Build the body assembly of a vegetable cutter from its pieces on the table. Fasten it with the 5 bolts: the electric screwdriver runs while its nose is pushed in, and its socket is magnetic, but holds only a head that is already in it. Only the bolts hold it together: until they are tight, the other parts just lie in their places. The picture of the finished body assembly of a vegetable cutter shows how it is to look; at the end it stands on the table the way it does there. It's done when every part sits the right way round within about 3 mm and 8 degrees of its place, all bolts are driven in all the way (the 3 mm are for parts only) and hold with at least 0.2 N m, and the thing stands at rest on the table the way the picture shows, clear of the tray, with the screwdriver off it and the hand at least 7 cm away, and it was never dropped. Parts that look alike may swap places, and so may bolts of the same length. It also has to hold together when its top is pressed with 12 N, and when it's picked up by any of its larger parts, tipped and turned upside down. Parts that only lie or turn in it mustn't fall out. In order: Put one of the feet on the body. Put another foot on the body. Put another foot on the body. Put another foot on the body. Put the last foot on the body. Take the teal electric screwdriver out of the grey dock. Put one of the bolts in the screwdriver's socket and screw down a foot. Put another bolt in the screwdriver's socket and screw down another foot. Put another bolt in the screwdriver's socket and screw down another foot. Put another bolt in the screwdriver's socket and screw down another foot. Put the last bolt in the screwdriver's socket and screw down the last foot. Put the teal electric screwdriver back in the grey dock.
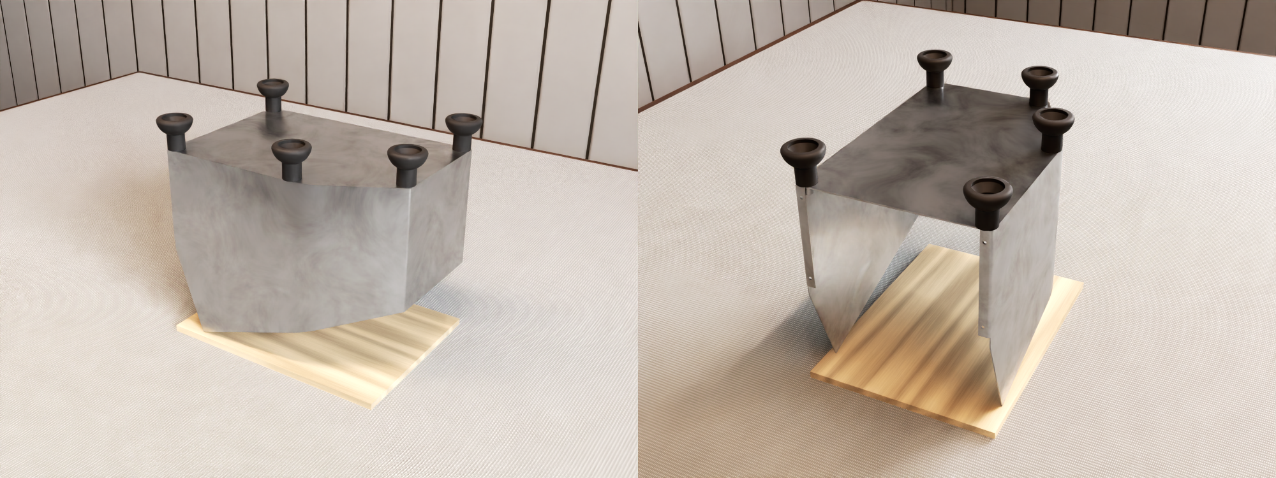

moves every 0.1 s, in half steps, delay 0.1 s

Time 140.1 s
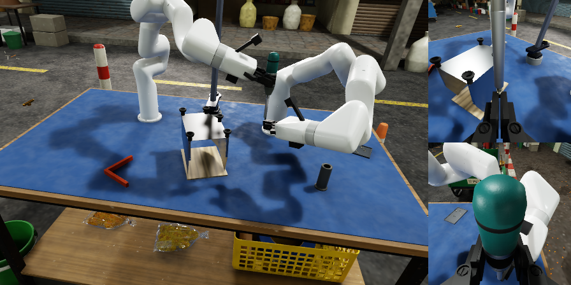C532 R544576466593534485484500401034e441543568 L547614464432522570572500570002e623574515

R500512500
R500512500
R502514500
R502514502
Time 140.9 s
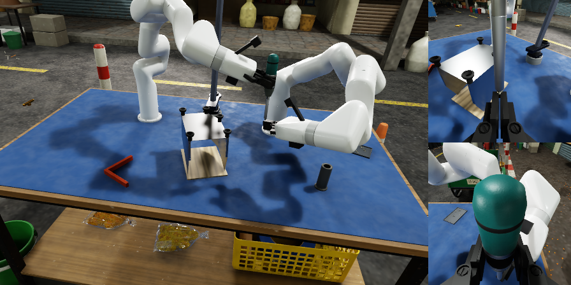C532 R544577466593533485484500401034e440543568 L547614464432523570572500570002e623573515

R502514496
R502514498
R500512502
hold
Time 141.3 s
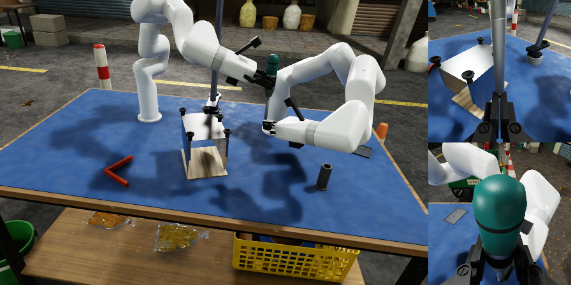C532 R544577466593533485484500401034e441543567 L547614464432523570572500570002e623573515

hold
hold
hold
Re481500485
hold
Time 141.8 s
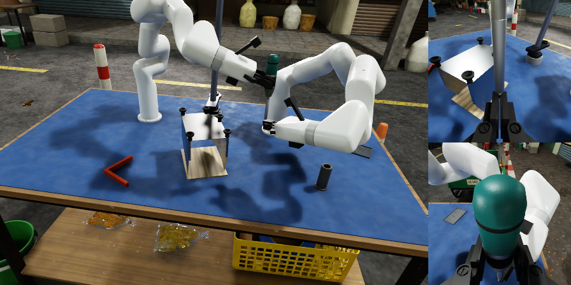C532 R544577466593533485484500401034e441543568 L547614464432523570572500570002e623573515

hold
R500512500
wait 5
R500514500
hold
hold
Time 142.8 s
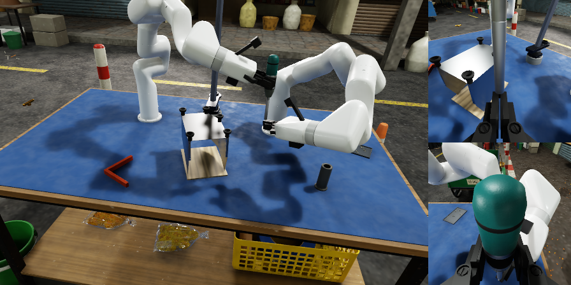C532 R544577466593533485484500401034e438543566 L547614464432523570572500570002e623573515

hold
L500498498500500500500
L502496494496500498500
hold
R498514502 L504496498
hold
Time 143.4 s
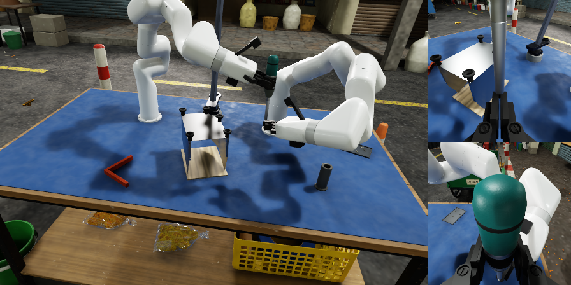C532 R544577466593533484484499401034e438543566 L547614463433526569572501570002e622573515

L500496502
R500512500 L498496502500496500500
L500496500500484500500
L502498500500476502500
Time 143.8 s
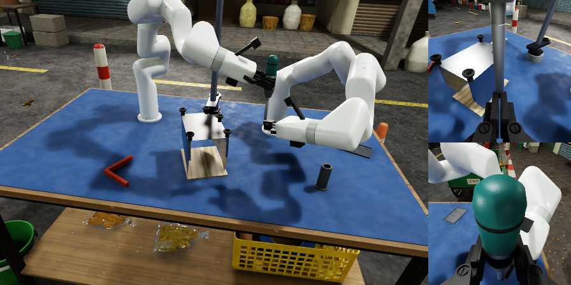C532 R544578466593534485484500401034e438543566 L547614463432526568571500571002e623572516

L504498500500472502500
L504496502500472500500e512462553
R502508502 L504496504502472500500
R502510502 L502496506502472502500
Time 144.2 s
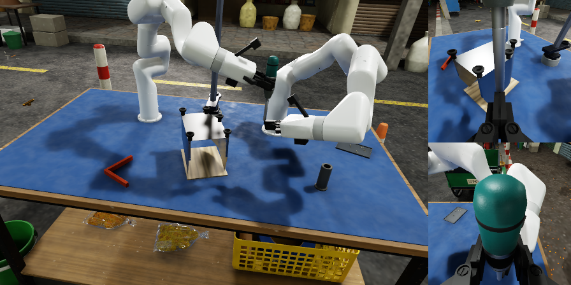C532 R544578466593534485484500401034e438543565 L548614463420526554556501583000e626565526

R502512500 L502498506500472502500
L500496504500474500500
L500496502500472502500e490466549
L500496502500472502500
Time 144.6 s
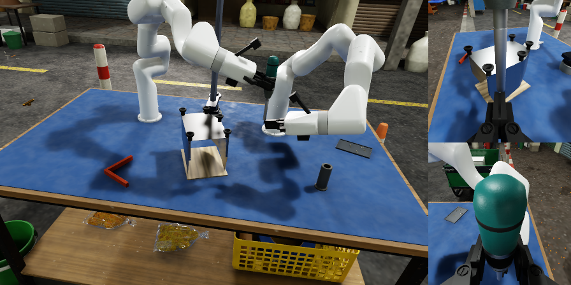C532 R544578466593534486484501401034e438543565 L548614464410526536537500593000e627558538

L502498504500472502500
R502512500 L502498506500474502500
L500500500500500500500
hold
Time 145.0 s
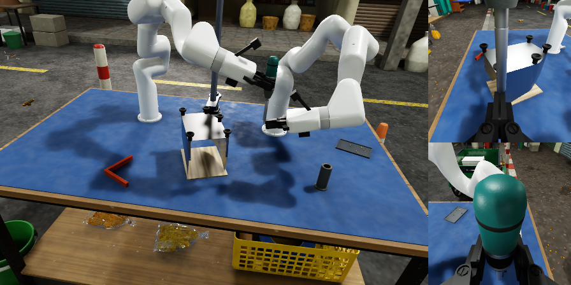C532 R544578466593534485484501401034e438543565 L549614465405526517517501598000e624551549

hold
R502510500 L500496500
hold
hold
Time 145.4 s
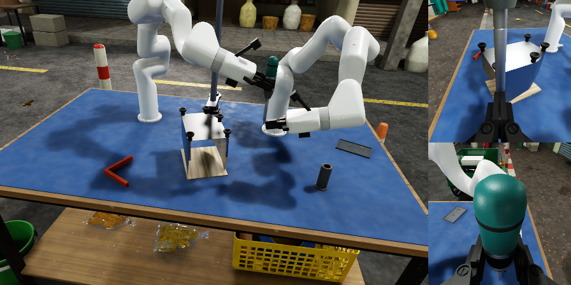C532 R544578466593534485484500401034e438543566 L549614465406527521522501597000e625553547

hold
hold
hold
hold
hold
hold
L500498500
hold
R502512500
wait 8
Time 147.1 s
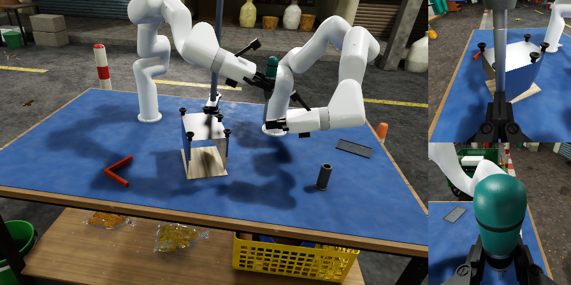C532 R544579466593534485484500401034e438543566 L549614465406527521522501597000e625553547

hold
R502512502
hold
hold
R502510500
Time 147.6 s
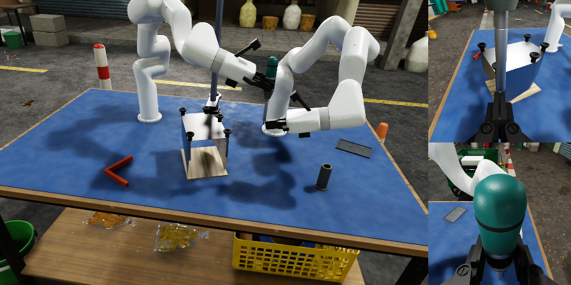C532 R544579466593534485484500401034e438543566 L549614465406527521522501597000e625553547

hold
R502490498
R502496500
R500500500
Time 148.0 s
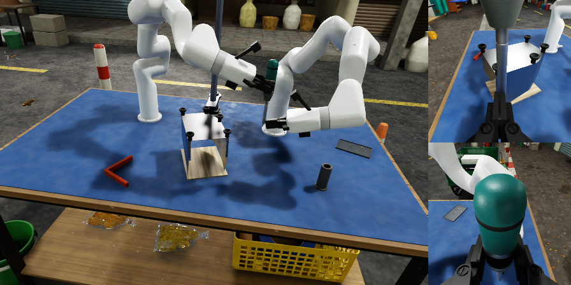C532 R544581466592535485484501401034e438543565 L549614465406526521522501597000e625553547

R500502500
hold
R502500500
R502502500
hold
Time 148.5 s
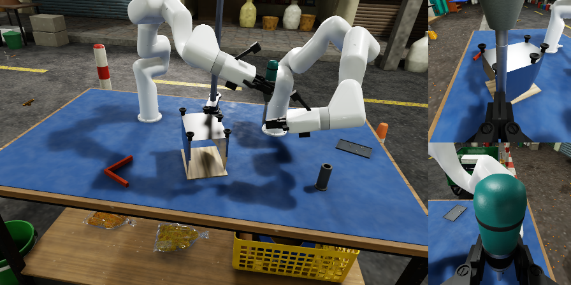C532 R544581466592535485484500401034e438543565 L549614465406526521522501597000e625553547

R500502500
hold
R500500498
R502500498
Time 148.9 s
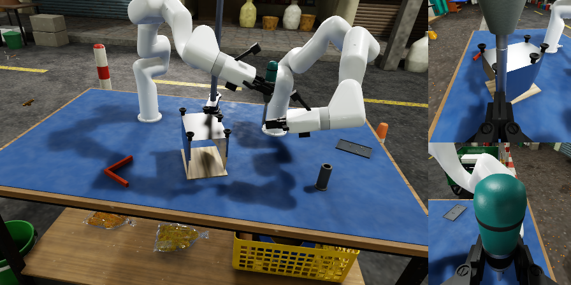C532 R544582466592535485484500401034e439543565 L549614465406526521522501597000e625553547

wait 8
R500498500
hold
hold
hold
hold
hold
R498498500 L498502496500500498514
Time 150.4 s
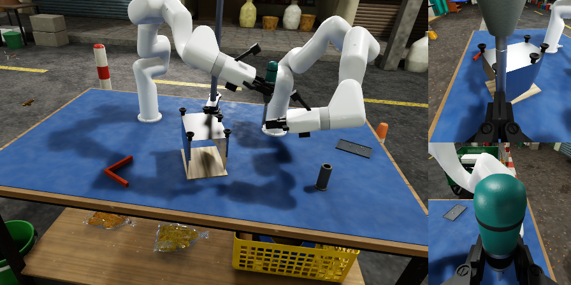C532 R544582466592535485484500401034e439543565 L549614465406526521522501597000e625553547

R490496501 L495512484499500492511
R478496502 L492522473497500484500
R465496505 L493528465496500476500
R453496507 L493530461494498467500
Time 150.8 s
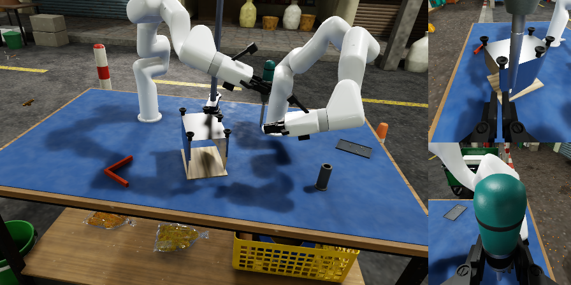C532 R541582467593534485484500401034e437542566 L547617461408534521523500597010e624553544

R443492508 L493532463493498463500
R433492509 L493534465493498463500e453478482
R431494511 L494536469493498465500
R431494509 L496538476493498465500
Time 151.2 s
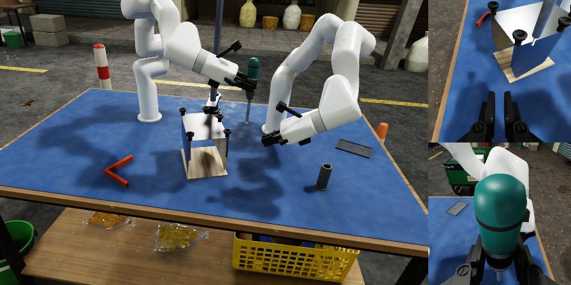C532 R528581469593534485484500401034e431539571 L546625453420557519522499598011e616549539

R429490509 L499542482493498463500
R429490511 L499542488493498463500
R431492511 L500542494493498465500
R429492509 L504542502493498463500e449478506
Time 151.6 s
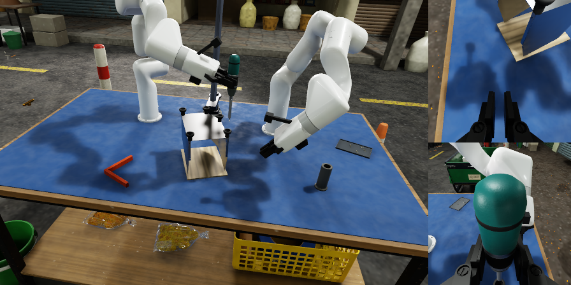C532 R513579471593534485484500401034e424537577 L545634449438577514521498598011e607546536

R431494511 L507542511493498463500
R435494511 L507538517493498463500
R441494510 L514540523493496463500
R447492506 L510536527493498465500
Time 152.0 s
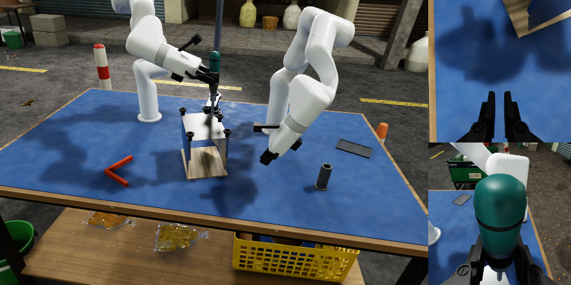C532 R498578474593534485484500401034e418535583 L547643452460591510518498598011e598542538

R455494507 L510534531493498465500
R463498507 L512530533493498465500
R473498506 L513528537493498465500
R480496500 L515526537492498469500
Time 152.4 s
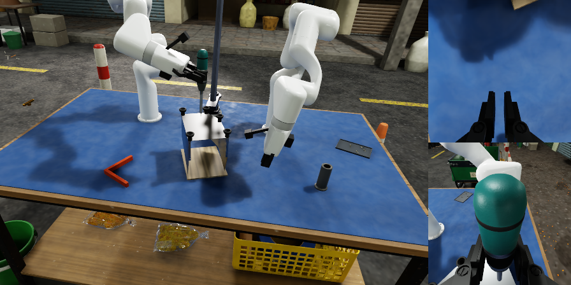C532 R489577475593534485484500401034e415535587 L550650458485599504516498599011e588539544

R492498501 L512522531494500477500
L508516523497500488500
hold
hold
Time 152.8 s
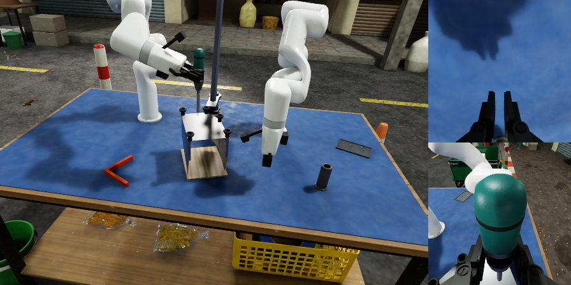C532 R487577475593534485484500401034e414535588 L552654464499600500516500599011e581537549

L500500500
hold
hold
hold
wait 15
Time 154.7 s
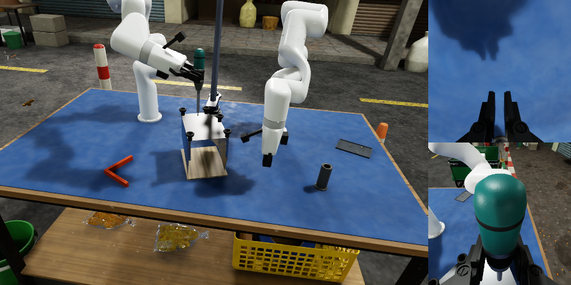C532 R487577475593534485484500401034e414535588 L552654464499600500516500599011e580537549

hold
hold
hold
hold
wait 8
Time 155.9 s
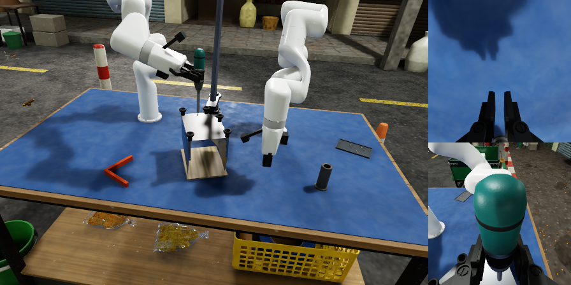C532 R487577475593534485484500401034e414535588 L552654464499600500516500599011e580537549

R498498500 L500496506
R490498501 L497492518500502498500
R480498502 L493484536500506498500e440494558
R467498506 L494476554500514500500
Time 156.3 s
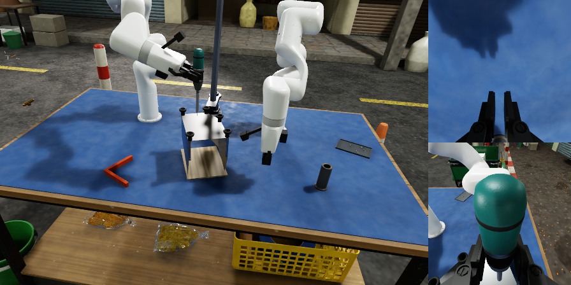C532 R486577476593535485484500401034e414535588 L551653467500600500517500599011e577536552

R459498509 L487466567500522500500
R447496508 L476460576500526500500
R441496510 L468454582500528500500
R439494509 L466452584502530500500e487532615
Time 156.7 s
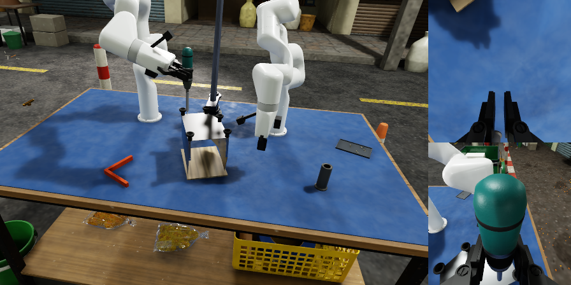C532 R476577477593534485484500401034e412535591 L548645482500600499533501594011e560539575

R435496509 L460452581502530500500
R433494509 L456452573504530500500
R431494509 L447446570504532500500
R433494509 L443444560502530500500e503536560
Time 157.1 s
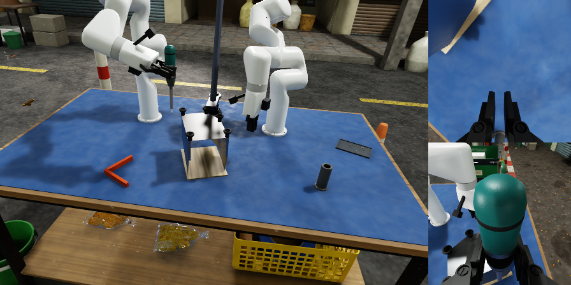C532 R462576480593534485484500401034e410536594 L538634499499600499554501584011e559547599

R433496509 L436446549502530498500e485538545
R433496509 L429446541504530498500
R437496507 L423446532504530498500
R447494506 L420450522502530500500
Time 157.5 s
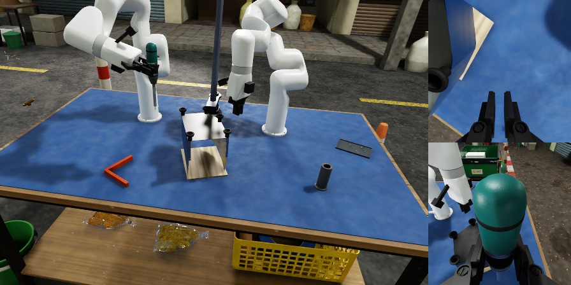C532 R447575482593534485484500401034e409536595 L524622509499600500572501570011e560554610

R450494504 L419454516502528500500
R460496505 L431462509502522500500
R467498506 L444470502500516500500
R476496504 L458476499500510500500
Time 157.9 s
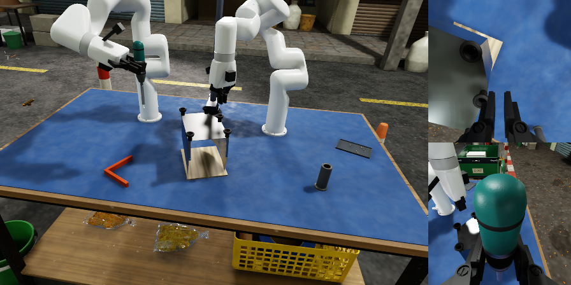C532 R437574483593534485484500401034e409536593 L507613513500600500584500554011e560551606

R484498501 L474484500
L488492499502502500500
hold
hold
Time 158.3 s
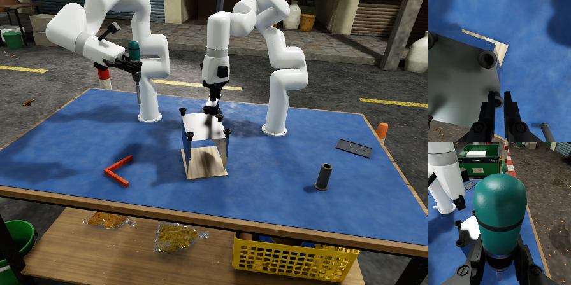C532 R434574483593535485484500401034e409536592 L502610512500600501586499551011e559549602

hold
hold
hold
hold
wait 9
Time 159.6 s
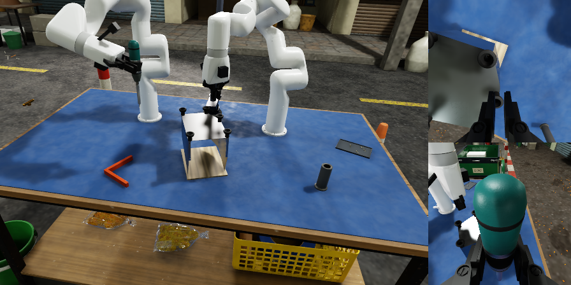C532 R434574483593534485484500401034e409536592 L503610512500600501586500551011e559548602

hold
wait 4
R488498503
R474498504
R447498506
